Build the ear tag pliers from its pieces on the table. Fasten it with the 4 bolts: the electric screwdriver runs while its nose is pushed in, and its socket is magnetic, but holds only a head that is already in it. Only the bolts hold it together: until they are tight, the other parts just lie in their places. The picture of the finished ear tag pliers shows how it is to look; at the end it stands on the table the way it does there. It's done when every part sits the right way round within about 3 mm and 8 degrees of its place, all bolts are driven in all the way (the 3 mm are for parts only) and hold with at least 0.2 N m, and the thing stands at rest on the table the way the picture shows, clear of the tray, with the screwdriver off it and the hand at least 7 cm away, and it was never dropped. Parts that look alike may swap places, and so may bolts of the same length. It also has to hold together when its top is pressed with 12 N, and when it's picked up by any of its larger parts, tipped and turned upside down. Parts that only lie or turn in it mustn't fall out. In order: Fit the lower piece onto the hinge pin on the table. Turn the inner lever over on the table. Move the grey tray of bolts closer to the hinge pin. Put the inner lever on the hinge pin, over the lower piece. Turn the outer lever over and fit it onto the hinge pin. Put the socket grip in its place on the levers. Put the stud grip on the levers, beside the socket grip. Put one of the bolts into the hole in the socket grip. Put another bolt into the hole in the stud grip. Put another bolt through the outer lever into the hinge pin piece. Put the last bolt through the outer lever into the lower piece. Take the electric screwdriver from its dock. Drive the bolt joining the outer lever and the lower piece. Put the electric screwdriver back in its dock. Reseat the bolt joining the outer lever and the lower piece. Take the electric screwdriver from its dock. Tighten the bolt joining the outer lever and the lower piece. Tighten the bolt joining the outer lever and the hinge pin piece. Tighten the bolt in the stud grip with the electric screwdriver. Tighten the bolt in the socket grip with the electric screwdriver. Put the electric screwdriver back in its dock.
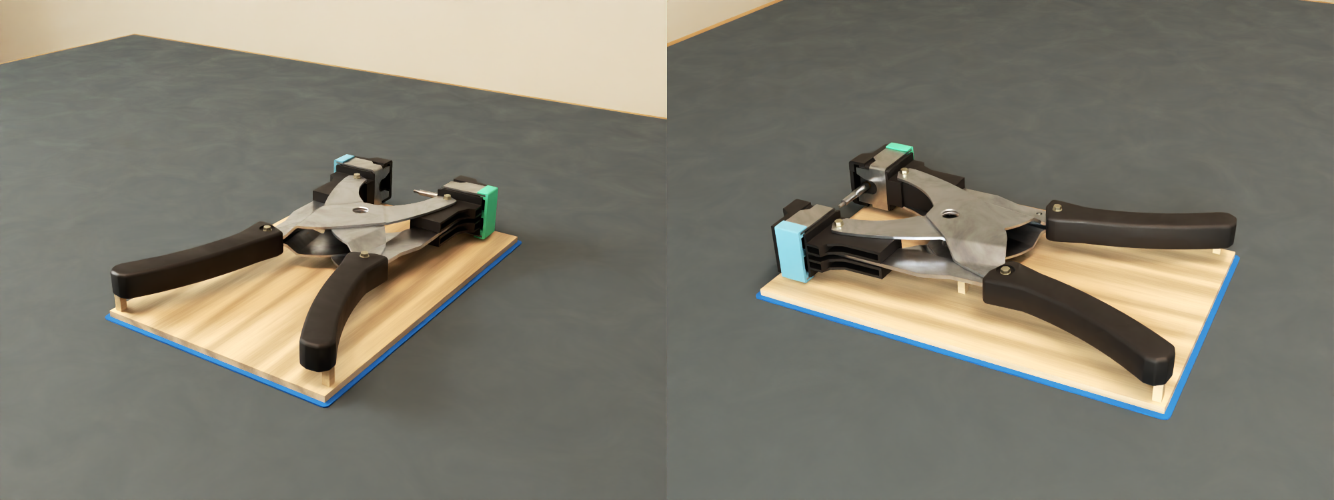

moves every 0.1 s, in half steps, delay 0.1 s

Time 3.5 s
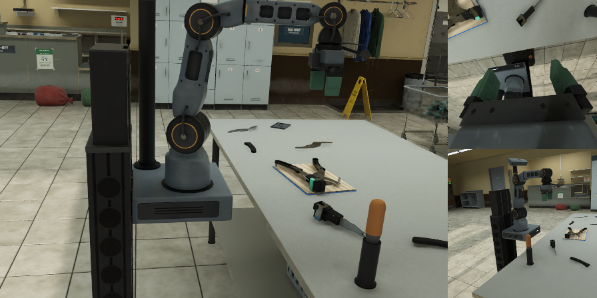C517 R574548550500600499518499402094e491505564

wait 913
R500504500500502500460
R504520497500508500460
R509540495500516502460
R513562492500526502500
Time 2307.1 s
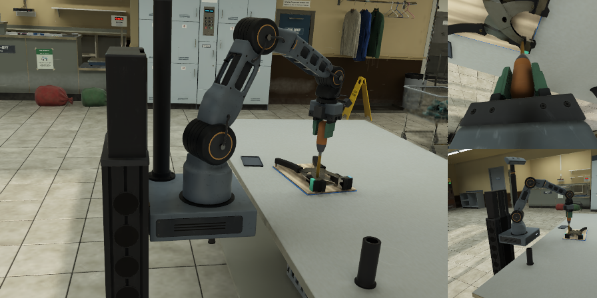C517 R591593607500600500569501428034e526512561

hold
hold
hold
hold
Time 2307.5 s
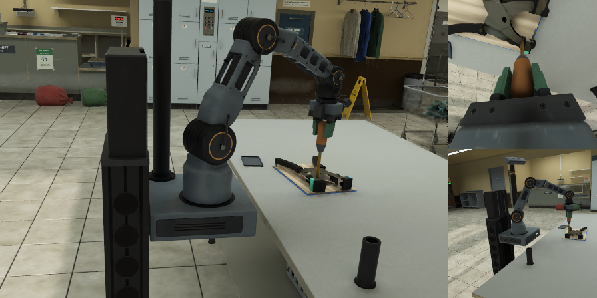C517 R591593607500600500569501428034e526512561

hold
hold
hold
hold
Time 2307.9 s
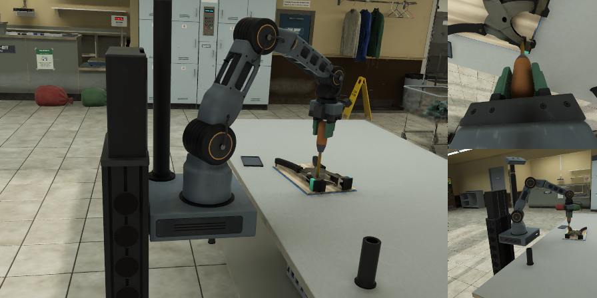C517 R591593607500600500569500428034e526512561

hold
hold
hold
hold
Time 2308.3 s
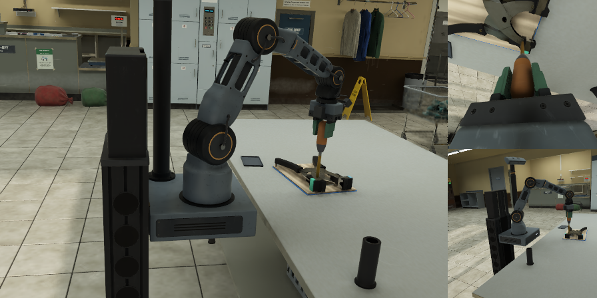C517 R591593607500600500569501428034e526512561

hold
hold
hold
hold
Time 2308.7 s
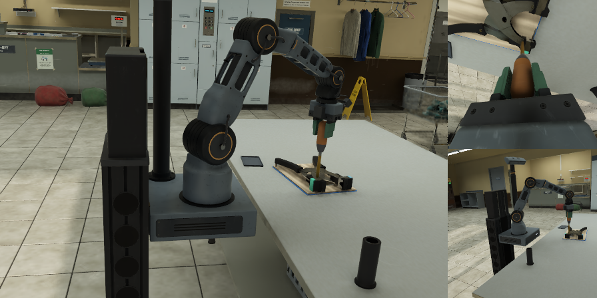C517 R591593607500600500569500428034e526512561

hold
hold
hold
hold
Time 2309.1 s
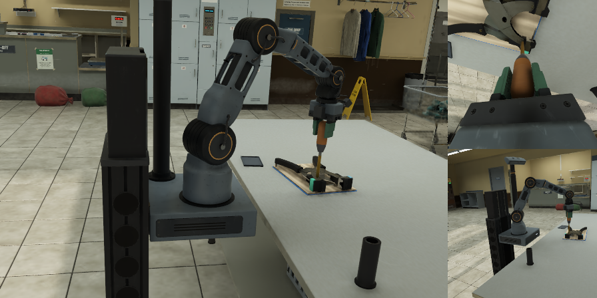C517 R591593607500600500569501428034e526512561

hold
hold
hold
hold
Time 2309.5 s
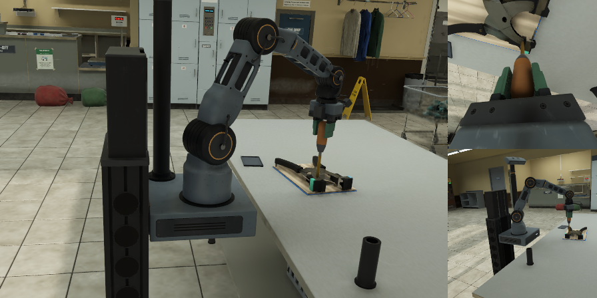C517 R591593607500600500569500428034e526512561

hold
hold
hold
hold
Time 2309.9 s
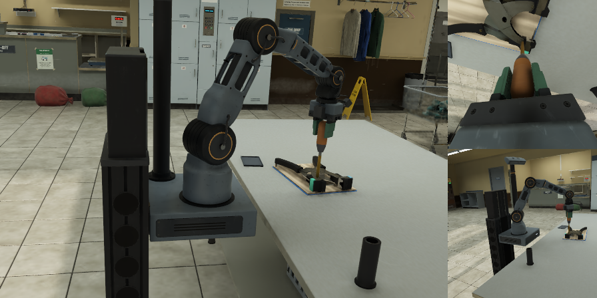C517 R591593607500600500569500428034e526512561

hold
hold
hold
hold
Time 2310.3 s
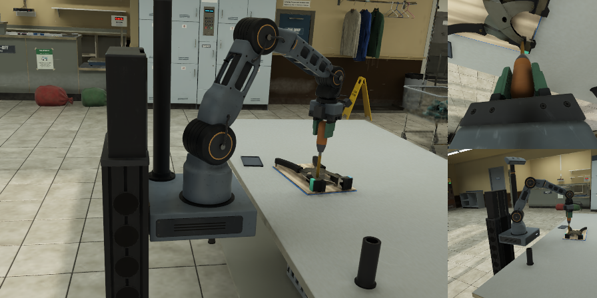C517 R591593607500600500569500428034e526512561

hold
hold
hold
hold
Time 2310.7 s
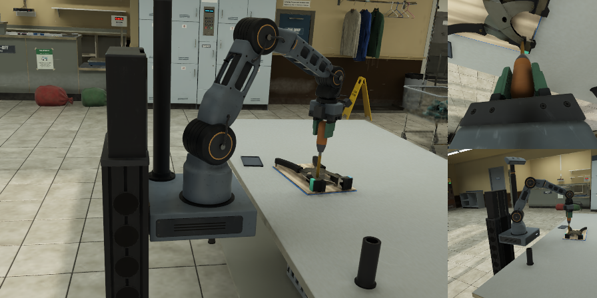C517 R591593607500600500569500428034e526512561

hold
hold
hold
hold
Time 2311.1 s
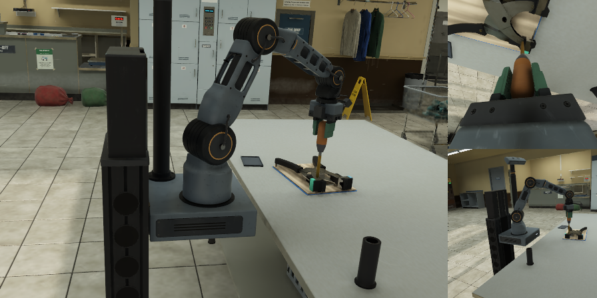C517 R591593607500600500569501428034e526512561

hold
hold
hold
hold
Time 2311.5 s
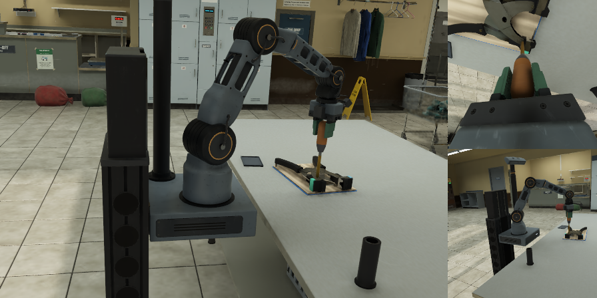C517 R591593607500600500569500428034e526512561

hold
hold
hold
hold
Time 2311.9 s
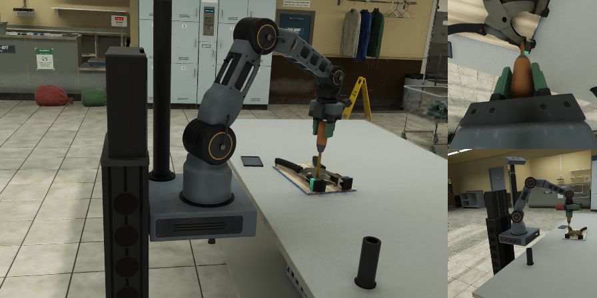C517 R591593607500600500569500428034e526512561

hold
hold
hold
hold
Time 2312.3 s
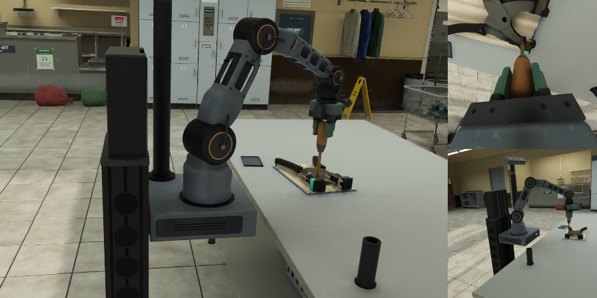C517 R591593607500600500569500428034e526512561

hold
hold
hold
hold
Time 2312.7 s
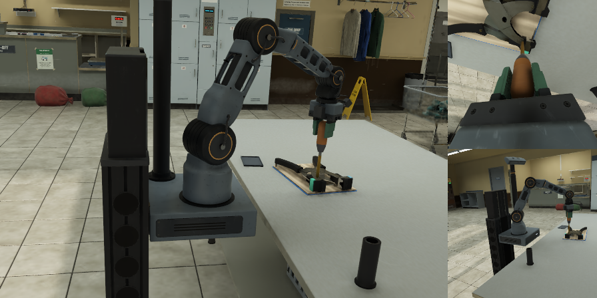C517 R591593607500600500569500428034e526512561

hold
hold
hold
hold
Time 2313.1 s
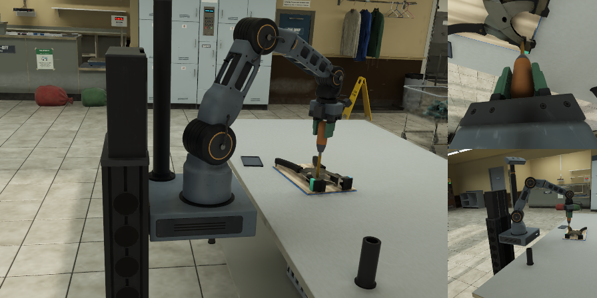C517 R591593607500600500569500428034e526512561

hold
hold
hold
hold
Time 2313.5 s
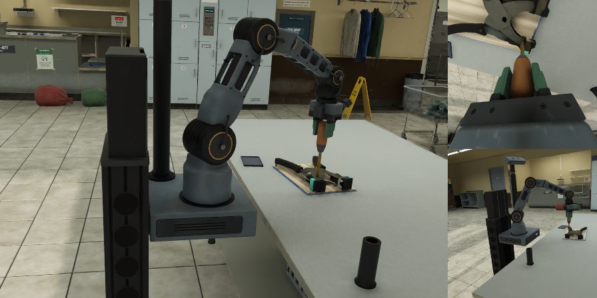C517 R591593607500600500569500428034e526512561

hold
hold
hold
hold
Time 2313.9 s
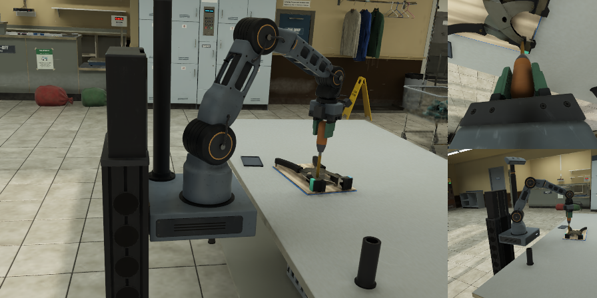C517 R591593607500600500569500428034e526512561

hold
hold
hold
hold
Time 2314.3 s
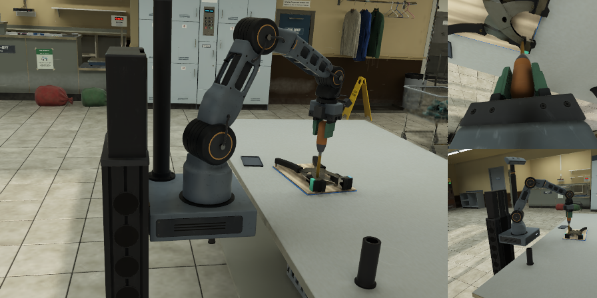C517 R591593607500600500569500428034e526512561

hold
hold
hold
hold
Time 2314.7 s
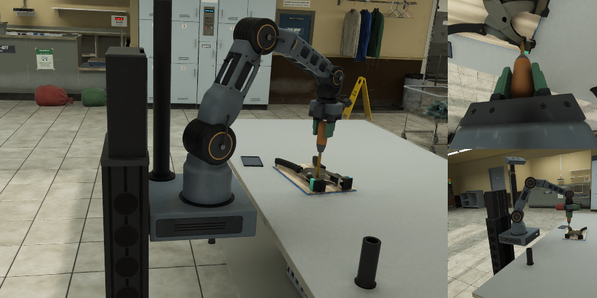C517 R591593607500600500569500428034e526512561

hold
hold
hold
hold
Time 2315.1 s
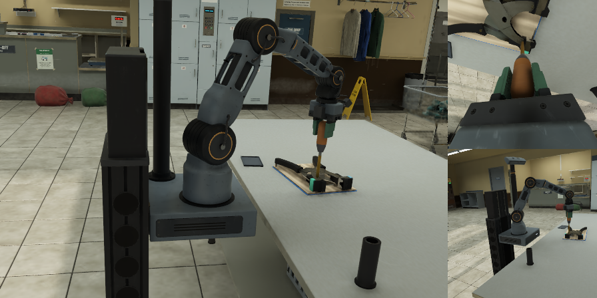C517 R591593607500600500569500428034e526512561

hold
hold
hold
hold
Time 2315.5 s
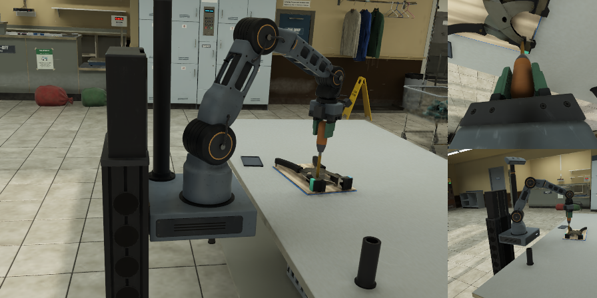C517 R591593607500600500569500428034e526512561

hold
hold
hold
hold
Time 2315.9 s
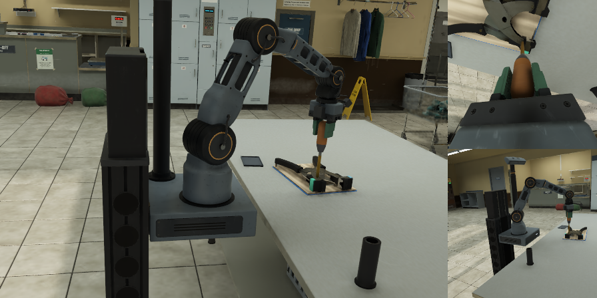C517 R591593607500600500569500428034e526512561

hold
hold
hold
hold
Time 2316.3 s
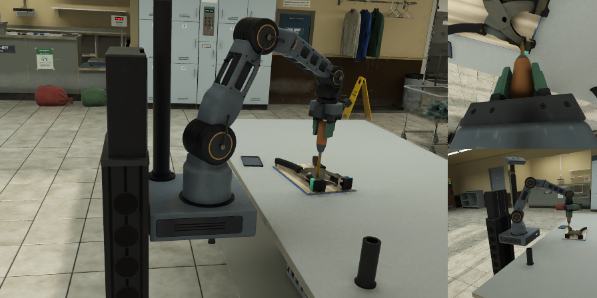C517 R591593607500600500569500428034e526512561

hold
hold
hold
hold
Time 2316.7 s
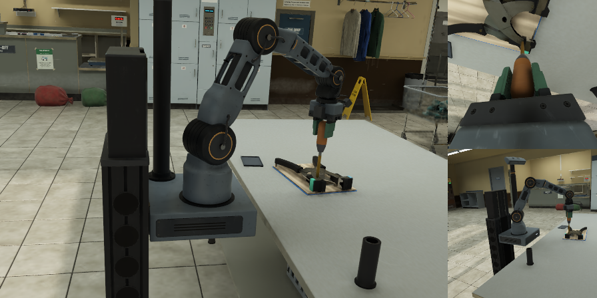C517 R591593607500600500569500428034e526512561

hold
hold
hold
hold
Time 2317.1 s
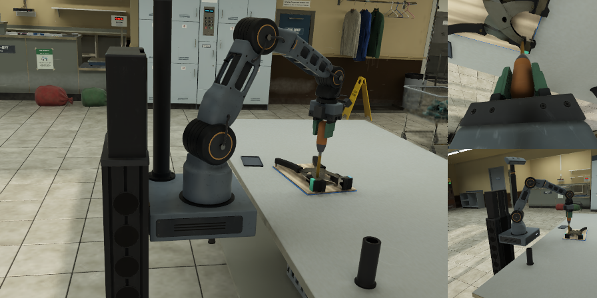C517 R591593607500600500569500428034e526512561

hold
hold
hold
hold
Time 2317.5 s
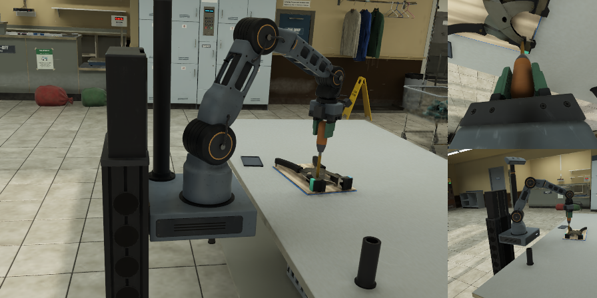C517 R591593607500600500569500428034e526512561

hold
hold
hold
hold
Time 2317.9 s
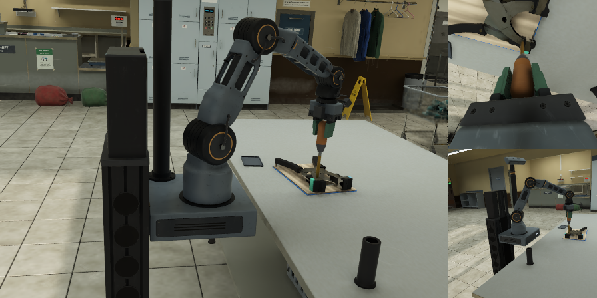C517 R591593607500600500569500428034e526512561

hold
hold
hold
hold
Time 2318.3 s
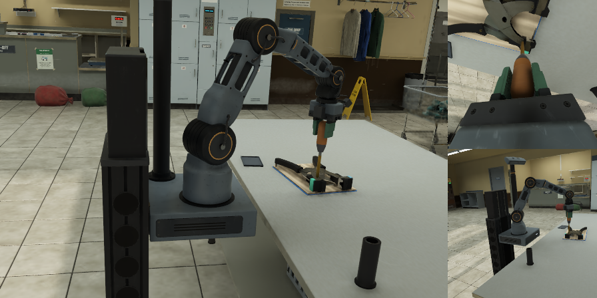C517 R591593607500600500569500428034e526512561

hold
hold
hold
hold
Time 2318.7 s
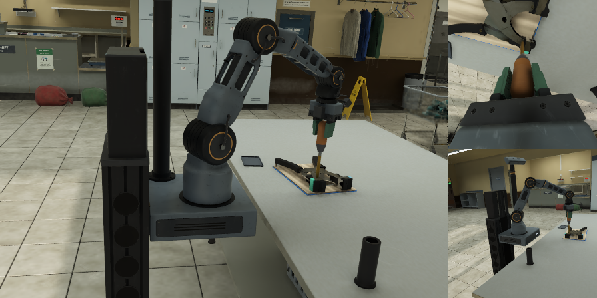C517 R591593607500600500569500428034e526512561

hold
hold
hold
hold
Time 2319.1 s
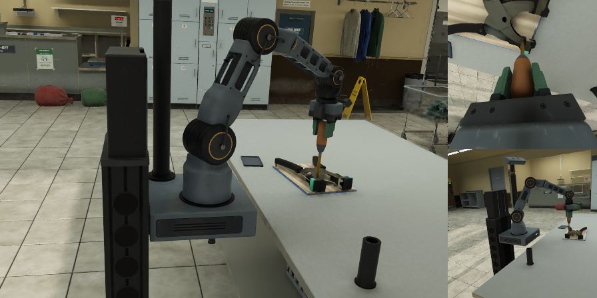C517 R591593607500600500569500428034e526512561

hold
hold
hold
hold
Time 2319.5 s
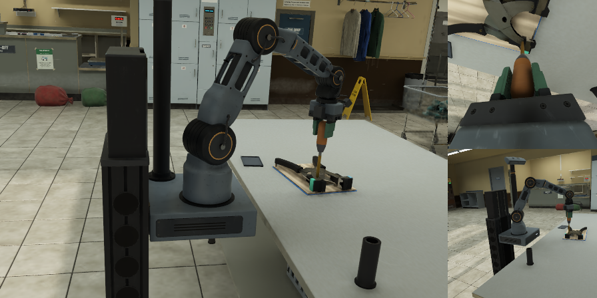C517 R591593607500600500569500428034e526512561

hold
hold
hold
hold
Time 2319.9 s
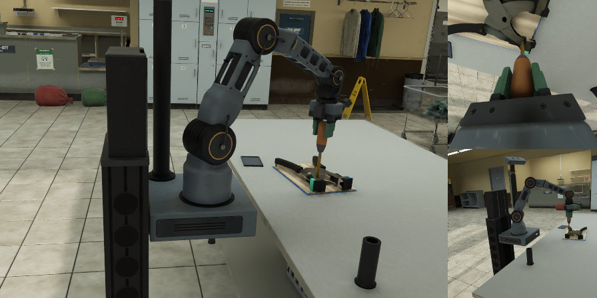C517 R591593607500600500569500428034e526512561

hold
hold
hold
hold
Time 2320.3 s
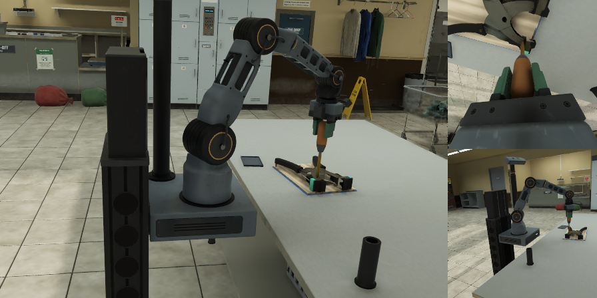C517 R591593607500600500569500428034e526512561

hold
hold
hold
hold
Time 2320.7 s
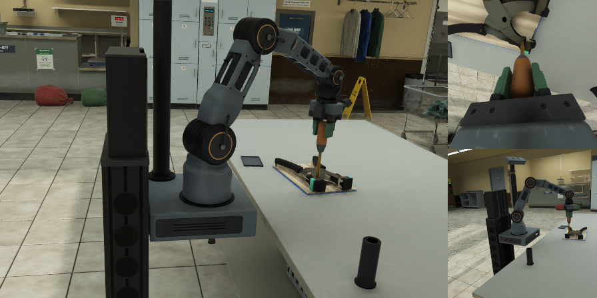C517 R591593607500600500569500428034e526512561

hold
hold
hold
hold
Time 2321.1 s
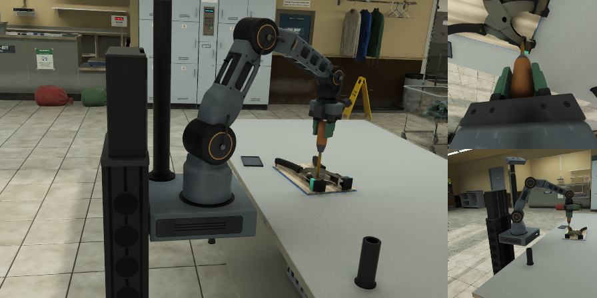C517 R591593607500600500569500428034e526512561

hold
hold
hold
hold
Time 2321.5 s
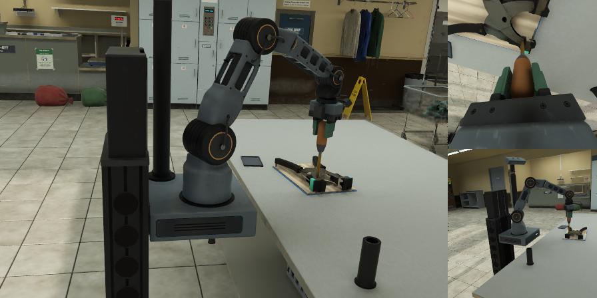C517 R591593607500600500569500428034e526512561

hold
hold
hold
hold
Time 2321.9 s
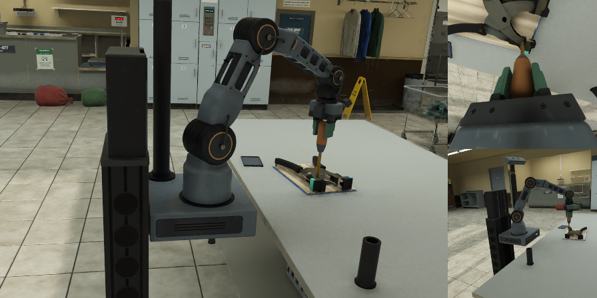C517 R591593607500600500569500428034e526512561

hold
hold
hold
hold
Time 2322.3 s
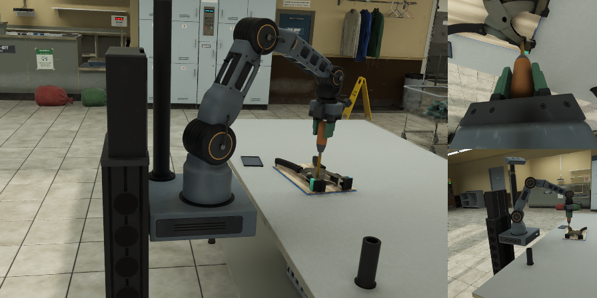C517 R591593607500600500569500428034e526512561

hold
hold
hold
hold
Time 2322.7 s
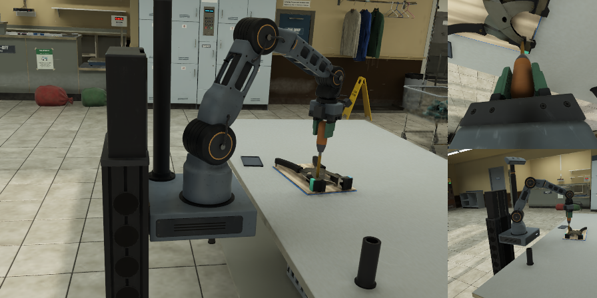C517 R591593607500600500569500428034e526512561

hold
hold
hold
hold
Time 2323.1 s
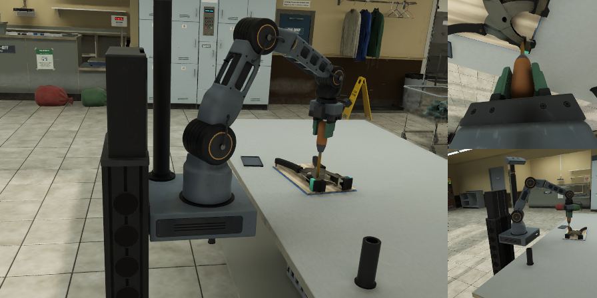C517 R591593607500600500569500428034e526512561

hold
hold
hold
hold
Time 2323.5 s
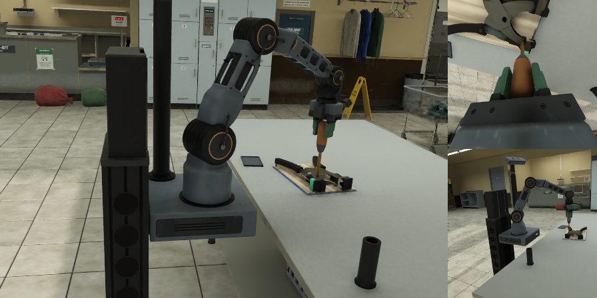C517 R591593607500600500569500428034e526512561

hold
hold
hold
hold
